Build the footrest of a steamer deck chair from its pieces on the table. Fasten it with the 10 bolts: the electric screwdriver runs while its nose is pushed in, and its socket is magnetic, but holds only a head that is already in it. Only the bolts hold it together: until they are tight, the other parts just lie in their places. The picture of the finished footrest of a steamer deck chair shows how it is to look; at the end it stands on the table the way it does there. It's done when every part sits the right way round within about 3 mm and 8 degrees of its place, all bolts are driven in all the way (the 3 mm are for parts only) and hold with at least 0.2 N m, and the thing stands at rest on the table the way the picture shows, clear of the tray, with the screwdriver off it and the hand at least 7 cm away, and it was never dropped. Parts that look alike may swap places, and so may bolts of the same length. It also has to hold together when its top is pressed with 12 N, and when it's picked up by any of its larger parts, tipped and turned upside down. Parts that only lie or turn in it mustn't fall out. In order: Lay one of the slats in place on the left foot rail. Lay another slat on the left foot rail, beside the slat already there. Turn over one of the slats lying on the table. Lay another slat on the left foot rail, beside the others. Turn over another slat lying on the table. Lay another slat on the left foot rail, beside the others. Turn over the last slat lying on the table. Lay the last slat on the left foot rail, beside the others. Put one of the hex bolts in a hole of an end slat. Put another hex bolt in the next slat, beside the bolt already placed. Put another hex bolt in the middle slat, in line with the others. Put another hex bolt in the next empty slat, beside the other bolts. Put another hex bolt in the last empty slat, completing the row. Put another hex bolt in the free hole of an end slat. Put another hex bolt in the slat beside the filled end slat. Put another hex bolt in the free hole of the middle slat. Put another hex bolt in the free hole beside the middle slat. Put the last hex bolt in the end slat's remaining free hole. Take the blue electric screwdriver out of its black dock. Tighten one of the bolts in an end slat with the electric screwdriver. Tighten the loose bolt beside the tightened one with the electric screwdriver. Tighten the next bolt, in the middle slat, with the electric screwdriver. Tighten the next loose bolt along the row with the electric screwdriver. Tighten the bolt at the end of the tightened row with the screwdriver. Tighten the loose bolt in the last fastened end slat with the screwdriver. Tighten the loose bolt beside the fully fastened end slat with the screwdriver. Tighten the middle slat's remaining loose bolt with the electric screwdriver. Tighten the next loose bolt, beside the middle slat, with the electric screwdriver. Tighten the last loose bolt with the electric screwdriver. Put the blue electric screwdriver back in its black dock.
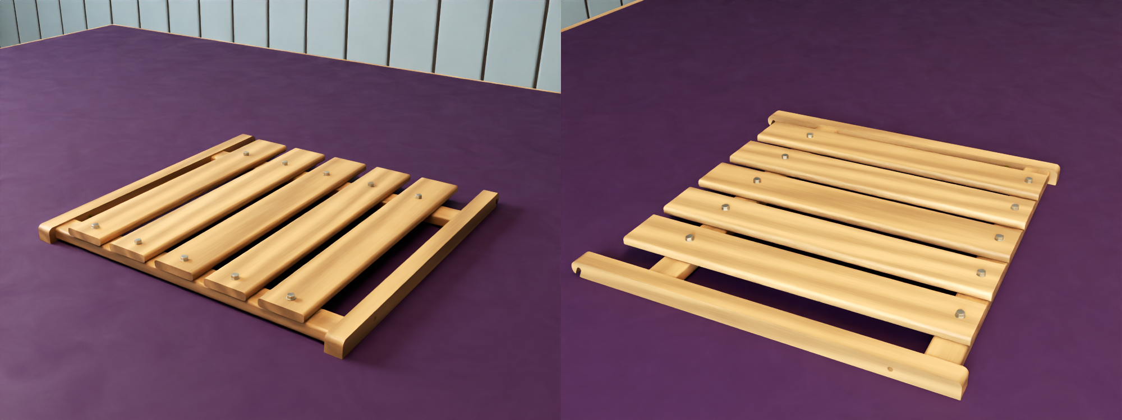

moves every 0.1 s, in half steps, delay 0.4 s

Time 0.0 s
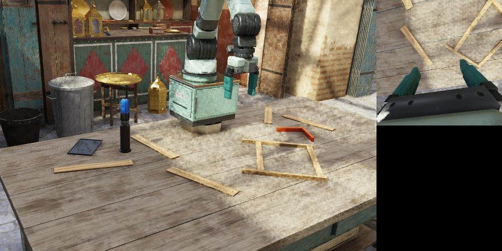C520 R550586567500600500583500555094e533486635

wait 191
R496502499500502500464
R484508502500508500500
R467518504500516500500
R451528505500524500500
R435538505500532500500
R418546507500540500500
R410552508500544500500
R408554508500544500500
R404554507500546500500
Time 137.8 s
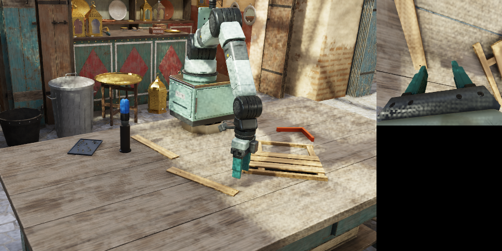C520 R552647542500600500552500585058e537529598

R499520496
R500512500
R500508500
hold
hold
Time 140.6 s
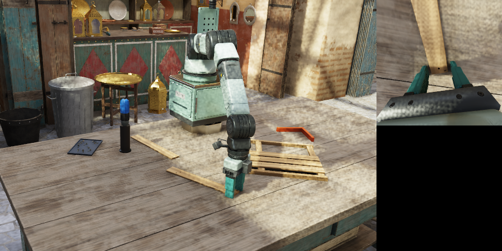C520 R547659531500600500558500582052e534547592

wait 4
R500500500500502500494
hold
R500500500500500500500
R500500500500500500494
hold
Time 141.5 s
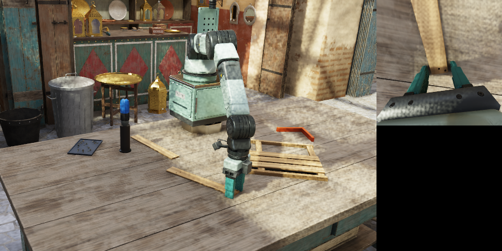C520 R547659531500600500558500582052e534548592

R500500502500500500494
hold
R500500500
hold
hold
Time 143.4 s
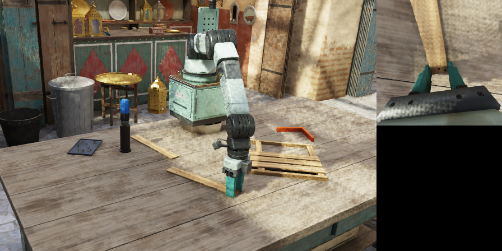C520 R547658532501600499558500581039e533547592

R528390488480494467500
R534386485477492463500
R545390482473490458500
R556390477472486454500
R562398472474484452500
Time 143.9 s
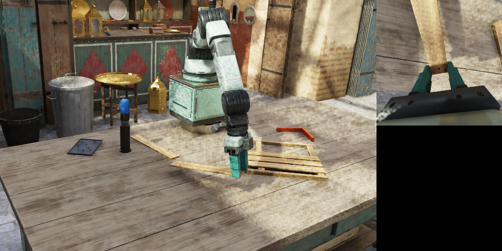C520 R551637530516598488556501583039e526530596

R569400465475484448500
R578408464475482446500
R584410463475482444500
R584418463476482440500
R584430463478480438500
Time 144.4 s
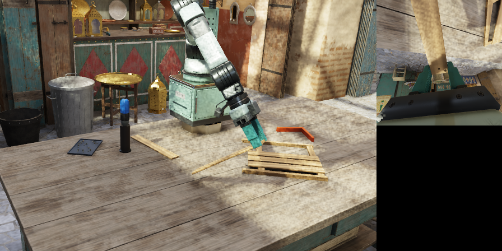C520 R565609524554579471546501589039e504520603

R576450464480482439500
R569468469482484437500
R554488475483486433500
R535504483485488433500
R507522491486494440500
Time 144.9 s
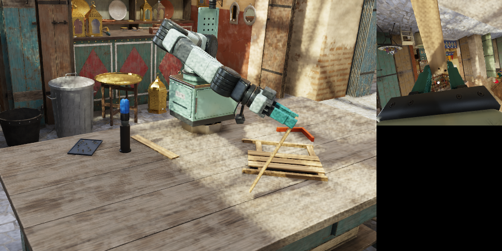C520 R586588515589535471530500595039e489543598

R480536499489496446500
R446544509493498461500
R419546517
R400540521500498498500
R398538522503498508500
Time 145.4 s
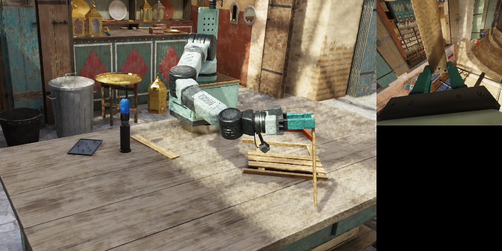C520 R595586510596479480521501598039e502582594

R396540522503498521500
R396540524506498531500
R398542522508498544500
R398546520511500556500
R403550517513500564500
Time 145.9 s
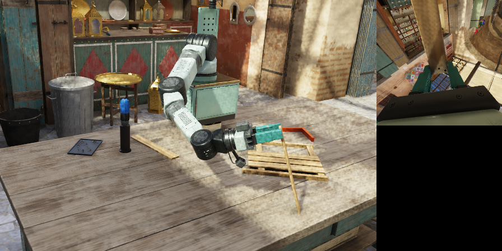C520 R572596514594470480521500598039e493595600

R409554518513500566504
R415556517513498568500
R419556515515498569500
R425558514513500566500
R429560515513500566500
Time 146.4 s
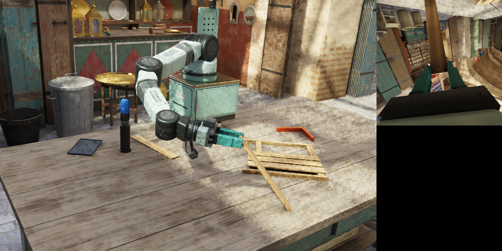C520 R546608520597515480520500598040e470579607

R433566515513500566500
R438568512513500566500
R438576512513500568500
R440584510513500566500
R448588509512500560500
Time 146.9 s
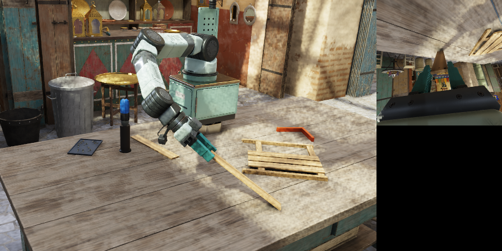C520 R526623524571569486520500598040e469554607

R458590508511500554500
R473578506508500544500
R483566506506498531500
R492546503505498521500
R494532503502500512500
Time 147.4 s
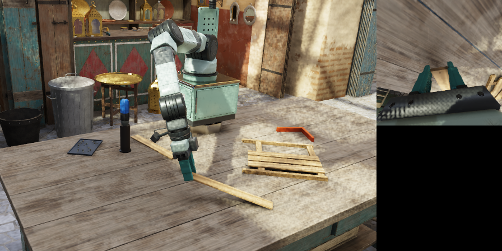C520 R510644527523597495520500598039e485544599

R498518502501500508500
R498512502
R502508500502500502517
hold
hold
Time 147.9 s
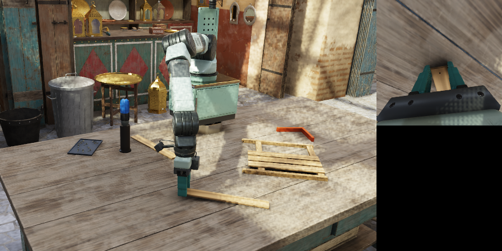C520 R506657528502600499520500598039e498551594

hold
hold
hold
R506498499500500500496
R519496496
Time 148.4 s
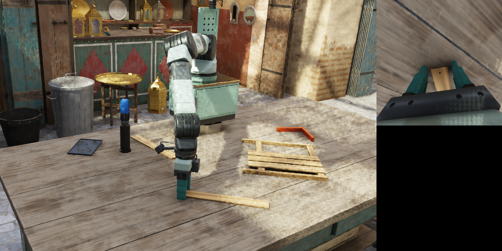C520 R506659528500600500520500598056e499552593

R535496495
R546498490500500500506
R548498490
R542498492
R531498494
R523500495
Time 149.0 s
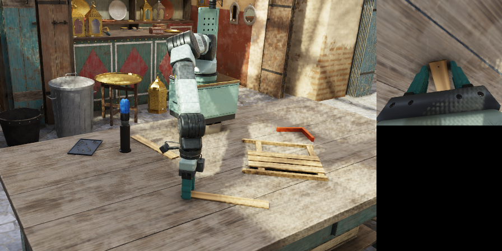C520 R511658527500600500520500598052e501552593

R512502498
hold
R500500500
hold
hold
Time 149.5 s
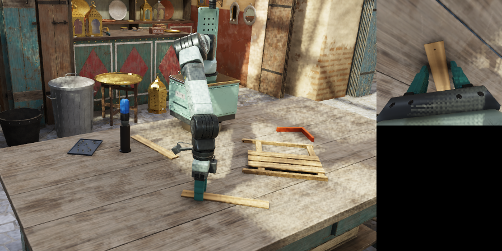C520 R520658525500600500520500598052e507553591

hold
R500502500
R500504500
R500508500
R500508500
R500508500
R500506500
R500500500
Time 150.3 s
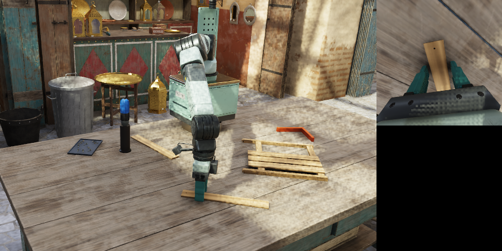C520 R520658525500600500520500598052e508554591

hold
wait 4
R500500500500500500491
hold
hold
R500500500500500500491
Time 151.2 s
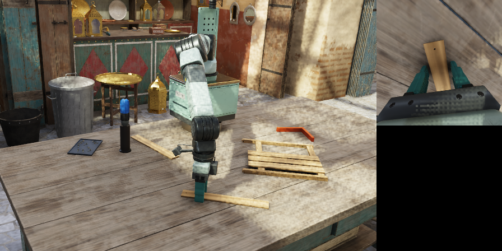C520 R520659525500600500520500598052e508554591

hold
R500500500500500500491
hold
hold
hold
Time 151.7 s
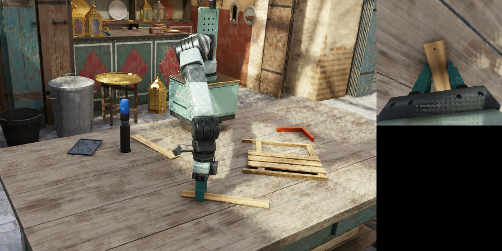C520 R520659525500600500520500598039e508554591

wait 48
R502488502
R502472502500502500500
R511456510500510500500
R526450520500520500500
R542460532500534500500
R553478542500544500500
R558490550500548500500
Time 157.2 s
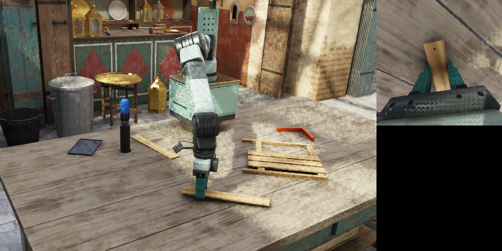C520 R520655525500600500521500598039e508552591

R560494551500550500500
R560494551500550498500
R560494551502550498500
R560494551502552500500
R562496551500552500500
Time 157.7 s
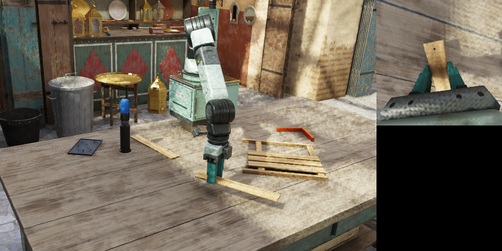C520 R532648535500600499553501585039e515537594

R562496551500550500500
R560496549500550500500
R562496551500550500500
R560496551500550500500
R558496548500550500500
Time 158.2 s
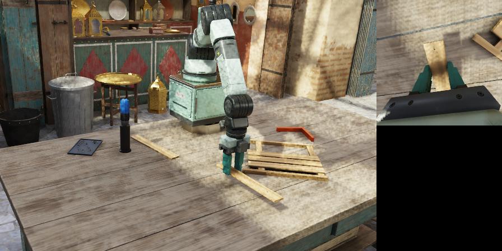C520 R548647548500600499586500552039e529527598

R558496548500550500500
R556498548500548500500
R558498550500550500500
R558500550500550500500
R559500553500550500500
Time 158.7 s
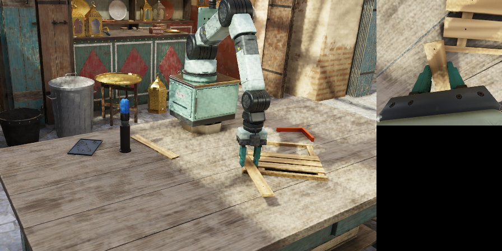C520 R564646561499600500600501508039e545521604

R560500551500550500500
R558498548500550500500
R560500549500550500500
R560500549500550500500
R559502553500550500500
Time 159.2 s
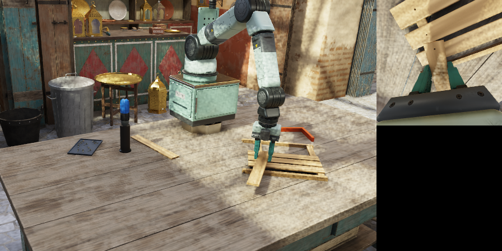C520 R579646575499600500593501463039e561518613

R559502553500550500500
R560502551500550500500
R558500548500550500500
R560500549498550500500
R560502549498548500500
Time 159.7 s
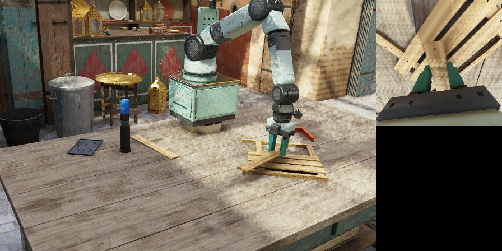C520 R595646588499600500567501425039e576517624

R562504551500550500500
R558502548500548500500e535512551
R556502546500546500500
R549506541500540500500
R538514531500532500500
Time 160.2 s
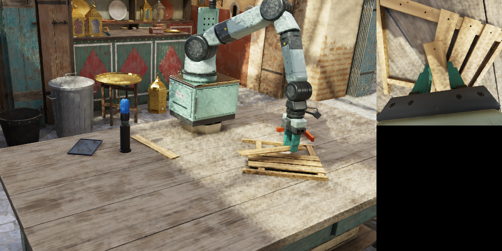C520 R611647601500600500527500404039e589519639

R527520524500524500500
R514520512500512500500
R505518505
R500512500
R498510500500500500500
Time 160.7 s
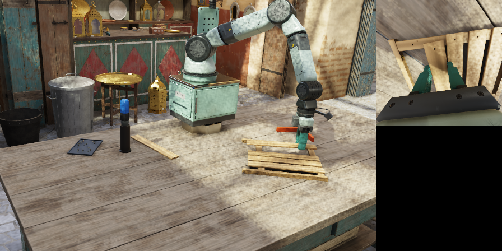C520 R623649611499600500491500400039e597523651

hold
hold
hold
hold
hold
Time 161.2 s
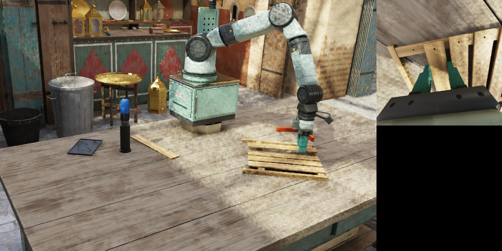C520 R624653612500600500487500401039e599527651

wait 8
R502502500500502500500
R502506500500502498500
R502508500
R502506500
R502506500
R500508498
R500508498
R500506500
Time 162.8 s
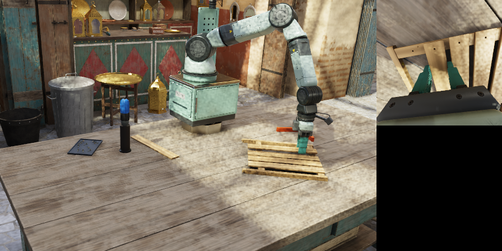C520 R625654612501600500487500401039e599527651

R500506500
R500506500
R500504500500498500500
R500502500500496498500
R500502500500498498500
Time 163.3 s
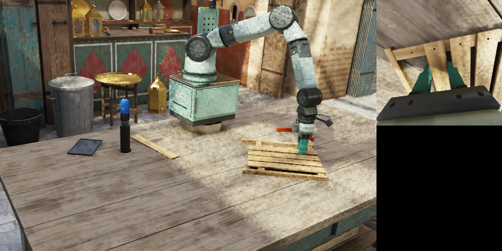C520 R625655612501600500487500401039e600529650

R500502500500500498500
R500502500500504500500
hold
R500502502
R500502502500500500500
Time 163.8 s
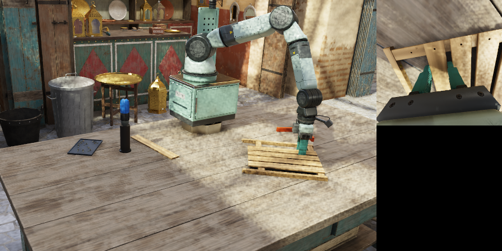C520 R625656612501600500487500401039e600529650

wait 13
R500500502500500500515
R500500502500500500503
hold
R510498497
R522496499
R537494497
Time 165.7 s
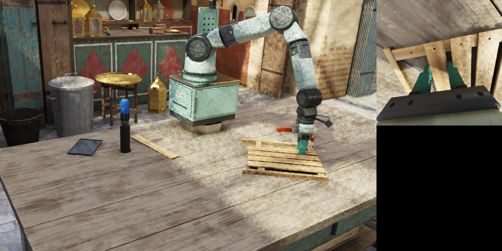C520 R625656612501600500487500401043e600529650

R547492494
R539482495
R519470496
R506466499
R502472498500500498520
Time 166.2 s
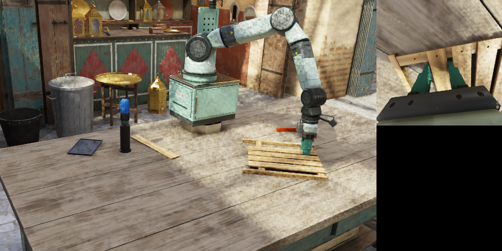C520 R630655612500600500487500401042e601531652

R500482500
R500490500
hold
hold
hold
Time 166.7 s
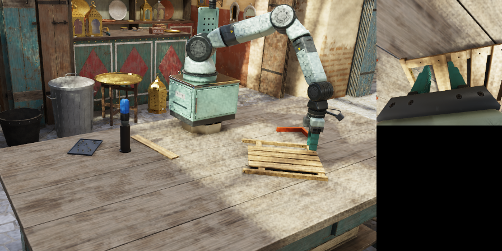C520 R634648611501600500487500401047e601529654

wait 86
R496494499500498500496
R488482498500496500500
R472476496500486500500
R448480493500474500500
R422488491500460502500
R402496491500452502500
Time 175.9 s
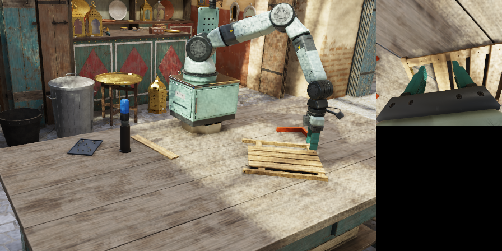C520 R634647611501600500488500401058e601527654

R394502490500448500500
R388504489500444500500
R388504489500442500500
R390504489500444500500
R387504487500444502500
